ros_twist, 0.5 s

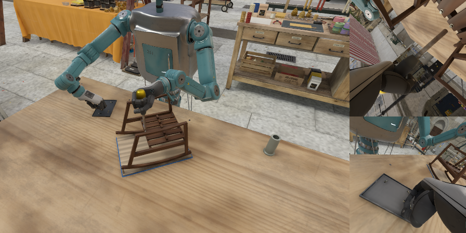R 533 -147 17, -14 -10 -98, -33 94 -5, 0, tips 18 40 106, 19 54 107, 7 44 69. L 682 250 267, 93 36 -3, -36 93 -1, 0, tips 35 -63 103, 20 -36 70, 6 -35 69. Base. Camera 1086 590 678, -68 -34 -65, -46 89 1

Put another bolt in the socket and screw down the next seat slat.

right_twist: {linear: {x: -0.030, y: 0.069, z: 0.072}, angular: {x: -0.05, y: 0.34, z: -0.23}}
right_gripper: {position: 0.000}
right_thumb: {thumb_x: 0.000, thumb_y: 0.002, thumb_z: -0.001}
right_index: {index_x: 0.002, index_y: -0.002, index_z: -0.002}
right_middle: {middle_x: 0.000, middle_y: 0.002, middle_z: -0.006}
left_twist: {linear: {x: -0.009, y: -0.009, z: 0.057}, angular: {x: -0.01, y: 0.00, z: -0.03}}
left_gripper: {position: 0.000}
left_thumb: {thumb_x: 0.000, thumb_y: 0.000, thumb_z: 0.000}
left_index: {index_x: 0.000, index_y: 0.000, index_z: 0.000}
left_middle: {middle_x: 0.000, middle_y: 0.000, middle_z: 0.000}
cmd_vel: {linear: {x: 0.000, y: 0.000}, angular: {z: 0.000}}
